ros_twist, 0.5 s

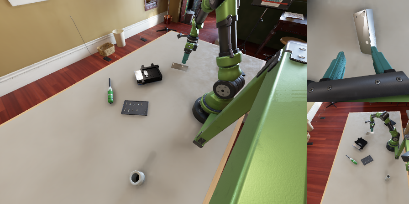R 311 -240 89, 3 13 -99, 27 -96 -11, 60. Camera 28 444 537, 38 -45 -81, -76 -65 0

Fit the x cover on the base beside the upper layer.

twist: {linear: {x: -0.054, y: -0.013, z: 0.016}, angular: {x: 0.65, y: -0.14, z: -0.17}}
gripper: {position: 0.008}
